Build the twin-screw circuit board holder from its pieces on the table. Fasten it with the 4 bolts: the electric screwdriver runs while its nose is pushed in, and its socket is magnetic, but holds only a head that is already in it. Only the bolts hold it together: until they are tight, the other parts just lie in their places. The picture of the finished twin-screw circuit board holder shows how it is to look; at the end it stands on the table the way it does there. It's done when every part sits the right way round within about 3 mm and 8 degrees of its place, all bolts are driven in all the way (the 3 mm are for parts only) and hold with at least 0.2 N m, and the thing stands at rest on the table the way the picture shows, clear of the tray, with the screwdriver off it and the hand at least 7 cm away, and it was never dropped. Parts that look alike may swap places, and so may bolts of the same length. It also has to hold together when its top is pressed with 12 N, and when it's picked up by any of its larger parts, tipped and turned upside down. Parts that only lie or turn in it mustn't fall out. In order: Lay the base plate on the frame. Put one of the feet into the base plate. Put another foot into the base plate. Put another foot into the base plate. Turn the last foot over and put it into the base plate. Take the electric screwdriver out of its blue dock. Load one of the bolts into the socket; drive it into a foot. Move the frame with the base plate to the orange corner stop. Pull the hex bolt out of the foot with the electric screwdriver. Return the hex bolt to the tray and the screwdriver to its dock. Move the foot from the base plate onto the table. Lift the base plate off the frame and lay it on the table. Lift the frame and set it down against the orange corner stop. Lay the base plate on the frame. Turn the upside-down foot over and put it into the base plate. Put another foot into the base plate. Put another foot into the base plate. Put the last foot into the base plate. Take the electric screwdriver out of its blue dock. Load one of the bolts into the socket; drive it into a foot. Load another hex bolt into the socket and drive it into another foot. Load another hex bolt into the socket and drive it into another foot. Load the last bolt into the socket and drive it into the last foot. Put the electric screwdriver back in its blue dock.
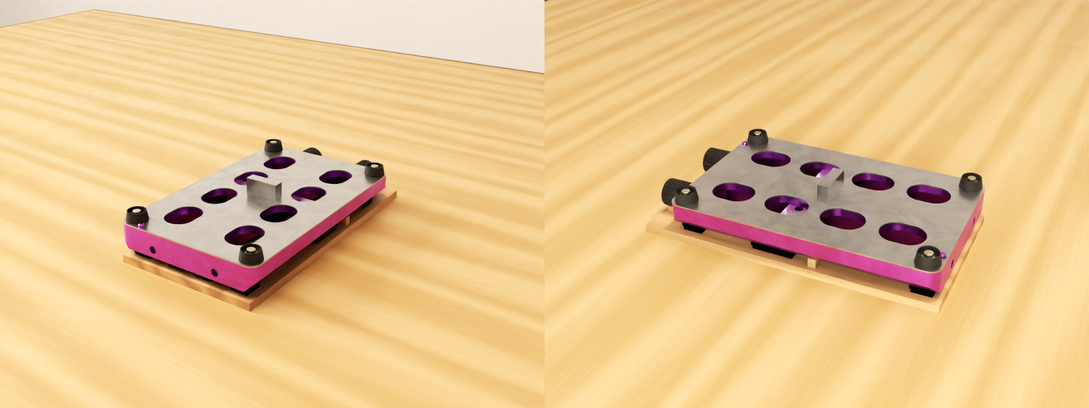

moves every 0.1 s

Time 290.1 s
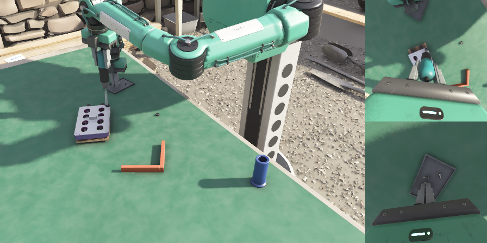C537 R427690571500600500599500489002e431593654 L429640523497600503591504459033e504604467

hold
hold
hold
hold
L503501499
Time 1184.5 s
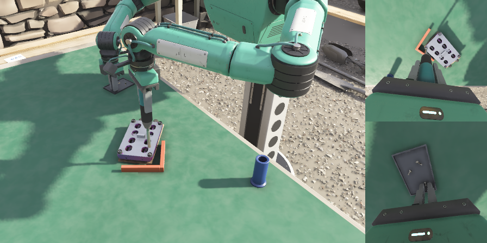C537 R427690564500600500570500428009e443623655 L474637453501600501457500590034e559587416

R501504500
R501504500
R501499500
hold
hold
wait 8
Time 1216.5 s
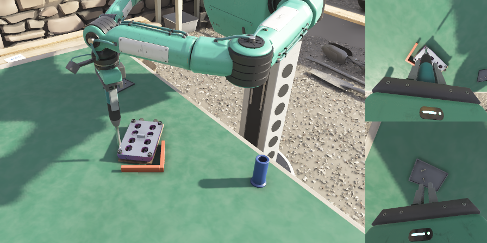C537 R428679577501600497492497400012e447614670 L449639456501600501457499590034e538587427

R494525506506495503500 L500506500
R499519502
R502510500
hold
hold
hold
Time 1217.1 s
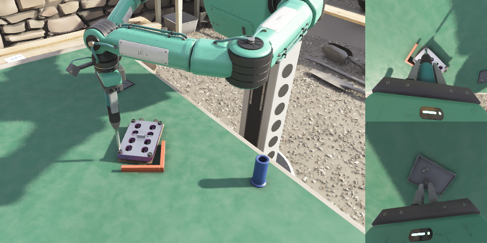C537 R427686578500600500494500400012e447617668 L449640456501600501457500590034e538588427

hold
hold
hold
hold
hold
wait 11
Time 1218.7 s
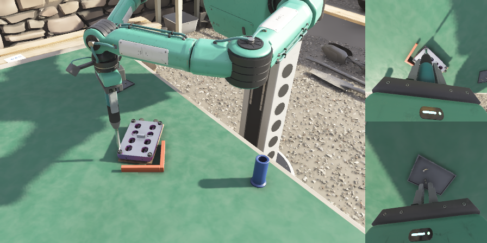C537 R427686578500600500494500400012e447617668 L449640456501600501457500590034e538588427

hold
hold
hold
hold
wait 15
L501499499
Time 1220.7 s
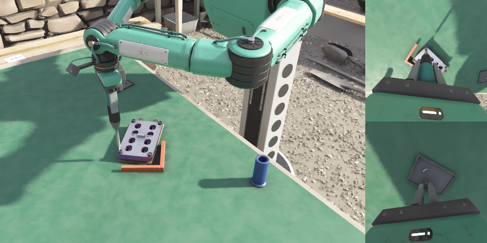C537 R427686578500600500494500400012e447617668 L449640456501600501457500590034e538588427

L502500499
L502501499
L502502499
L501502499
L501502500
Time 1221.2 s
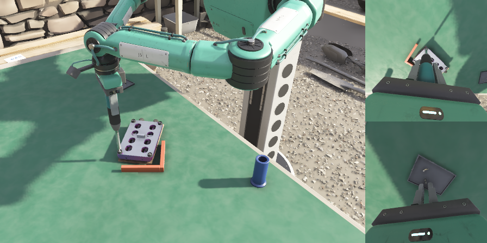C537 R427686578500600500494500400012e447617668 L449642456501600501457500590034e538589427

L501501500
L501503501
L501505501
L501498500
hold
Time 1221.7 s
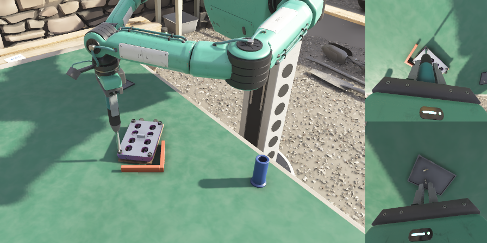C537 R427686578500600500494500400012e447617668 L449642456501600500457500590034e538589427

hold
hold
hold
hold
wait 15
L502497501
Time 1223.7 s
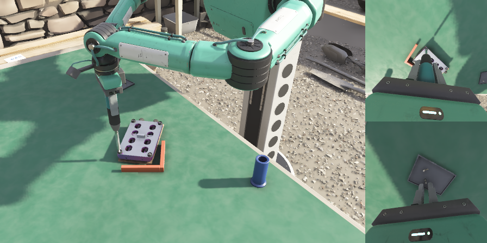C537 R427686578500600500494500400012e447617668 L449642456501600501457500590034e538589427

hold
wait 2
L502498500
L502500500
L502501500
L502502500
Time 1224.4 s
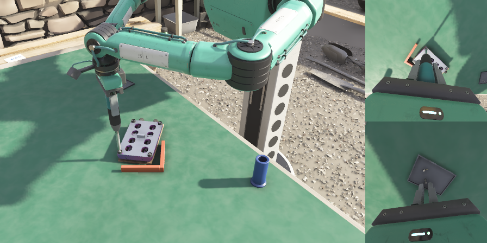C537 R427686578500600500494500400012e447617668 L449643456500600501457500590034e538589427

L502502500
L502502500
L501504500
L501506500
L501497500
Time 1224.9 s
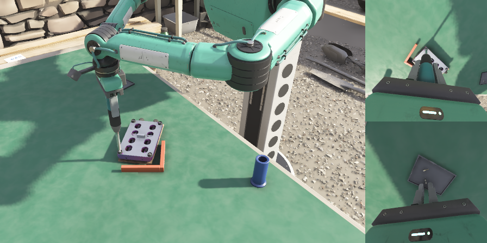C537 R427686578500600500494500400012e447617668 L449644456501600501457500590034e538590427

hold
hold
hold
hold
hold
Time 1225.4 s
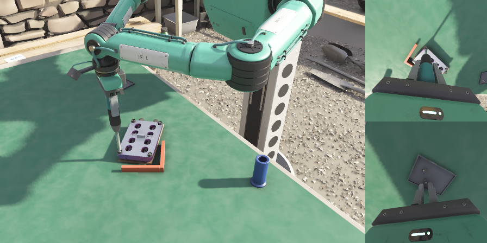C537 R427686578500600500494500400012e447617668 L449643456501600501457500590034e538590427

L502498500
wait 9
L501499501
hold
L502500500
L502501500
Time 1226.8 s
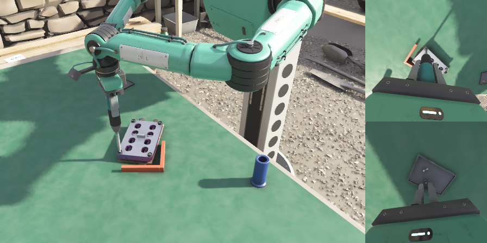C537 R427686578500600500494500400012e447617668 L449644457501600501457500590034e538590427

L502503500
L502498500
hold
hold
L501498500
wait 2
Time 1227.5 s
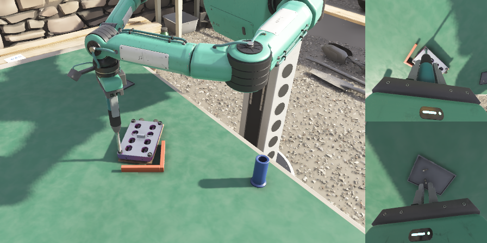C537 R427686578500600500494500400012e447617668 L449644457501600501457500590034e538590427

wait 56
L501499500
L501500501
L502500501
L502501501
L502502500
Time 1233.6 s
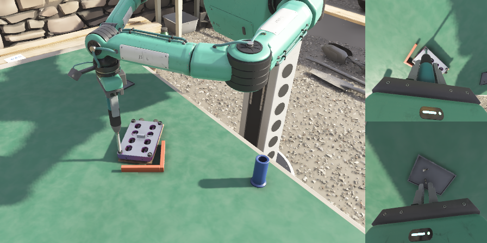C537 R427686578500600500494500400012e447617668 L449644457500600500457500590034e538590427

L502503500
hold
L501503500
hold
L502503500
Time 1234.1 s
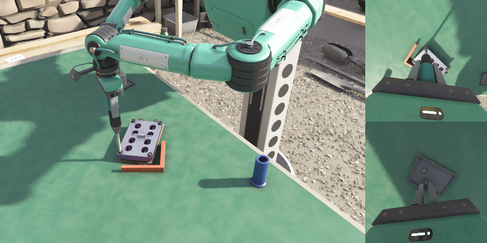C537 R427686578500600500494500400012e447617668 L449644457501600500457500590034e538590428

hold
hold
hold
hold
hold
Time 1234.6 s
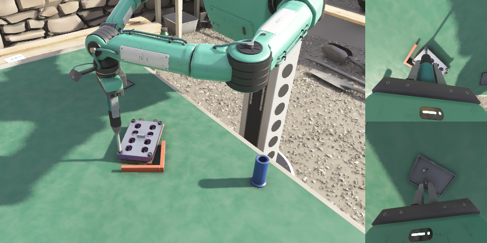C537 R427686578500600500494500400012e447617668 L449645457500600500457500590034e538591427

hold
hold
hold
hold
hold
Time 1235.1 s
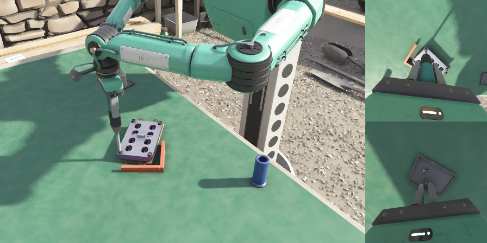C537 R427686578500600500494500400012e447617668 L449645457500600500457500590034e538591427

hold
hold
hold
hold
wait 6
L502502501
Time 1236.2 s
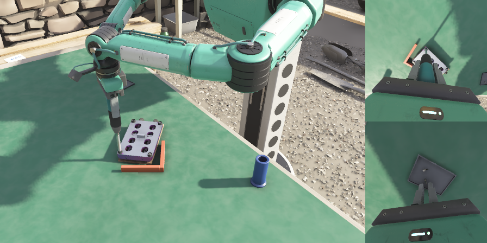C537 R427686578500600500494500400012e447617668 L449645457500600500457500590034e538591427

L502503500
hold
L502503500
L502503500
L502503499
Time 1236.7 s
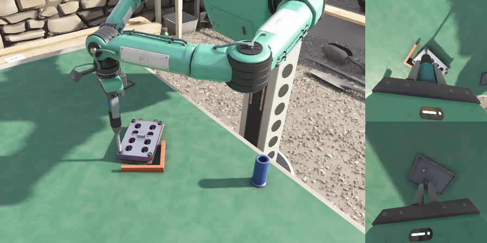C537 R427686578500600500494500400012e447617668 L450645457500600500457500590034e538591427

hold
hold
L501503500
hold
L501503500
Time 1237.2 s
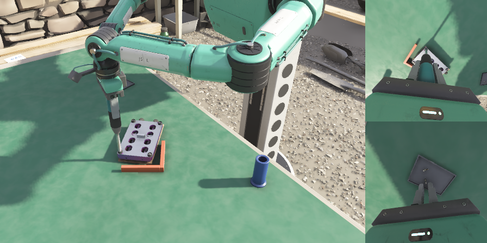C537 R427686578500600500494500400012e447617668 L449645457501600500457500590034e538591428

L501503500
hold
L501503501
hold
hold
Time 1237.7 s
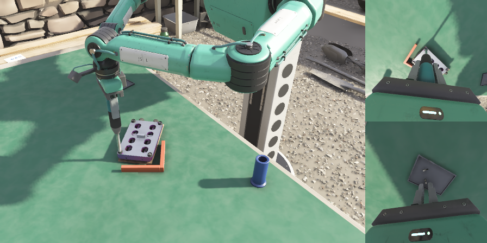C537 R427686578500600500494500400012e447617668 L449645457501600500457500590034e538591428

L502503500
hold
hold
hold
hold
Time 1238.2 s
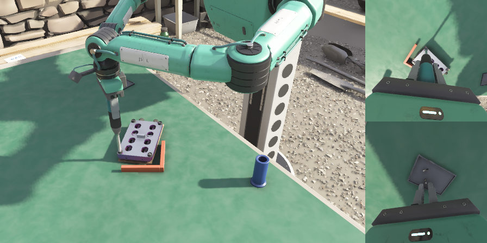C537 R427686578500600500494500400012e447617668 L449646457501600500457500590034e538591428

hold
hold
hold
hold
hold
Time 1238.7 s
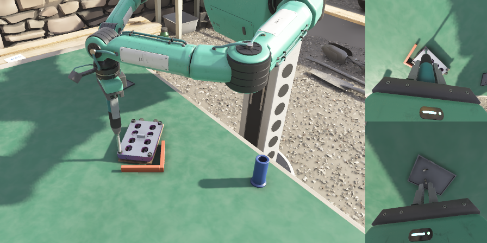C537 R427686578500600500494500400012e447617668 L449646457501600500457500590034e538591428

hold
hold
hold
hold
hold
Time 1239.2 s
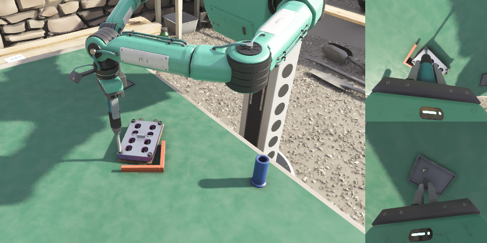C537 R427686578500600500494500400012e447617668 L449646457501600500456500590034e538591428

hold
hold
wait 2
L502503500
hold
L502504499
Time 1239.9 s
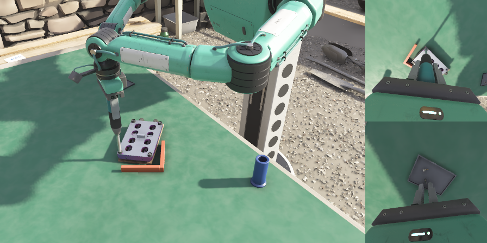C537 R427686578500600500494500400012e447617668 L449646457500600500457500590034e538591428

hold
hold
hold
hold
hold
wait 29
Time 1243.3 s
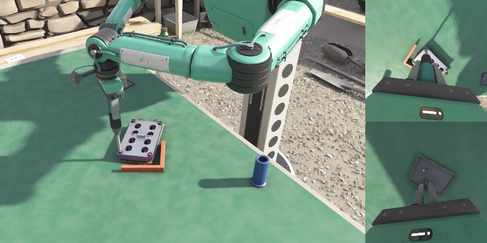C537 R427686578500600500494500400012e447617668 L449646457500600500457500590034e538591428

hold
hold
hold
hold
hold
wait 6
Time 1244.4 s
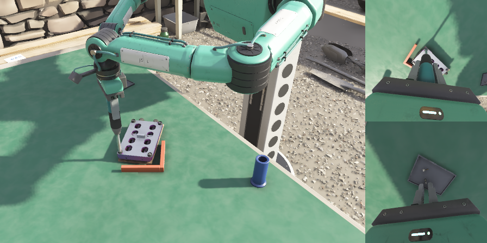C537 R427686578500600500494500400012e447617668 L449646457500600500457500590034e538591428

hold
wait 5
L502501499
L502500499
L502499499
L501499499
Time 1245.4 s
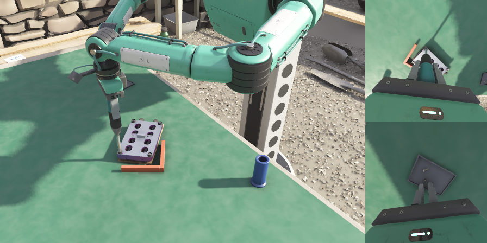C537 R427686578500600500494500400012e447617668 L449645457500600501457499590034e538591427

hold
L502500499
L502501499
L502502499
L502503499
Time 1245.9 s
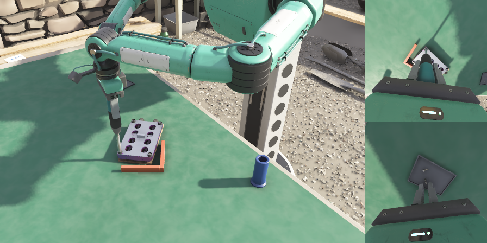C537 R427686578500600500494500400012e447617668 L449645456500600501457499590034e538591427

L502504499
L502504499
L502504499
L502504499
hold
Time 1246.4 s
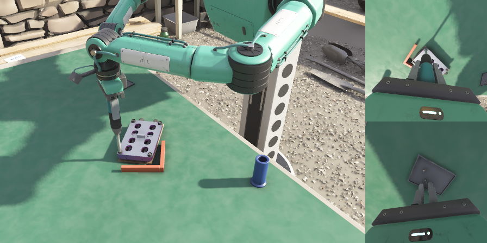C537 R427686578500600500494500400012e447617668 L450646457500600501457499590034e538592427

hold
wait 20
L502502500
L502500500
L502498500
L502497499
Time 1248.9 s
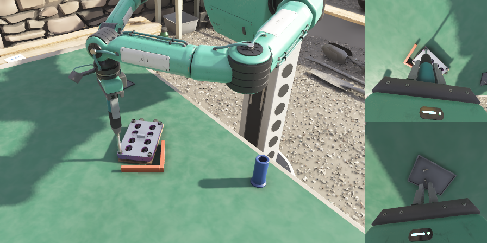C537 R427686578500600500494500400012e447617668 L450645457500600501457500590034e538591427

L502498499
L502498499
L501497500
hold
L501496500
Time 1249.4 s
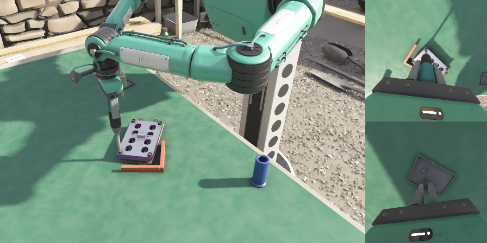C537 R427686578500600500494500400012e447617668 L449645457501600501457499590034e538591427

hold
hold
hold
hold
hold
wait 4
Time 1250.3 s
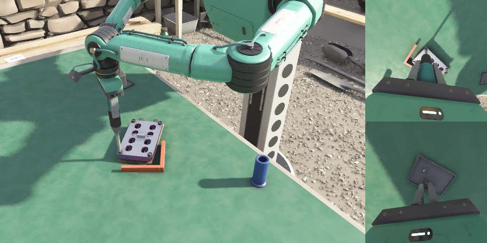C537 R427686578500600500494500400012e447617668 L449645456500600501457500590034e538591427

hold
hold
L502499500
L502500500
L502501500
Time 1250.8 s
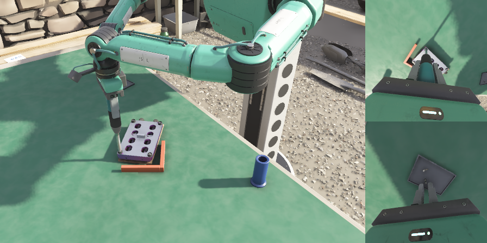C537 R427686578500600500494500400012e447617668 L449645457500600501457499590034e538591427

hold
hold
hold
hold
hold
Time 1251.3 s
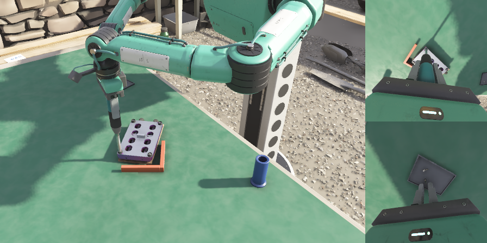C537 R427686578500600500494500400012e447617668 L449645457500600501457500590034e538591427

hold
hold
hold
hold
hold
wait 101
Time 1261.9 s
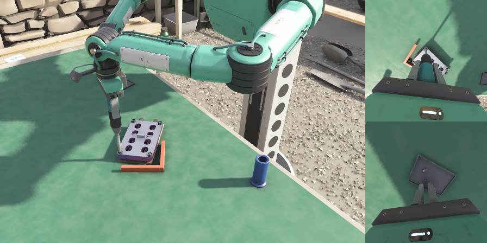C537 R427686578500600500494500400012e447617668 L449645457500600501457499590034e538591427

L502499500
L502498500
L502497500
hold
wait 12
L502496500
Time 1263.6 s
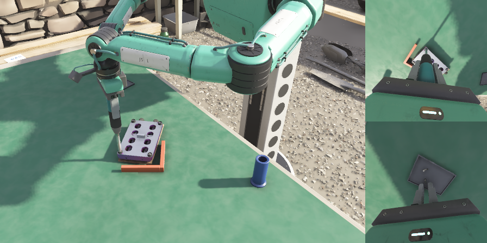C537 R427686578500600500494500400012e447617668 L450645457500600501457499590034e538591427

L502495500
L502494500
L502495500
L501496500
L501496500
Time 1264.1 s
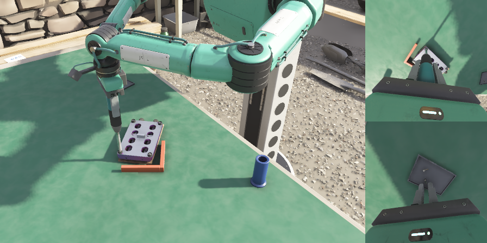C537 R427686578500600500494500400012e447617668 L450644457501600501457500590034e538591427

L502496500
L502495500
L502493500
L502492500
L501492500
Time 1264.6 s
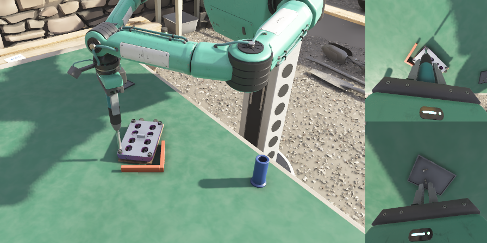C537 R427686578500600500494500400012e447617668 L450642457500600501457500590034e538590427

L501492500
L501492500
L502493499
L502493499
L502494500
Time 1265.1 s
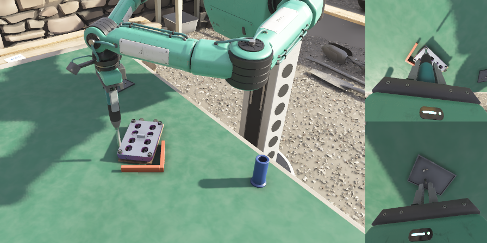C537 R427686578500600500494500400012e447617668 L450639456501600501457500590034e538588427

hold
L501497500
hold
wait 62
R503499500
R505500500
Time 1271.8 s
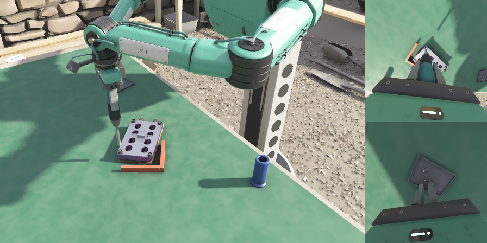C537 R428686578500600500494500400012e447617668 L450638456501600501457500590034e538588427

R506501500
R505502500
R505502500
R505501500
R505501500
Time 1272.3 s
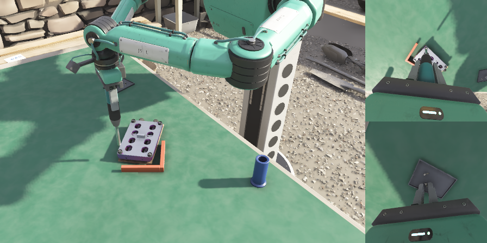C537 R430687578500600500494500400012e448618668 L450638456501600501457500590034e538588427

R504502500
R503504500
R501504500
R500504500
R501503500
